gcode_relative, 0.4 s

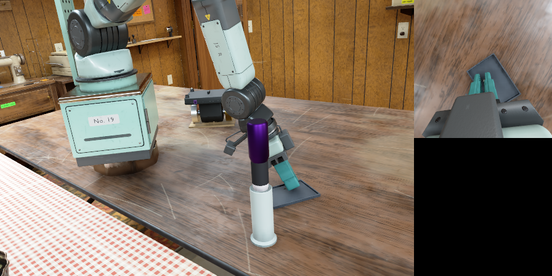R 425 -276 23, 41 -6 -91, -14 -99 0, 11. Camera 243 -975 408, 0 94 -35, 99 -4 -10

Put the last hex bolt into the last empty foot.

G91 G1 X0.2 Y-0.4 Z-3.6
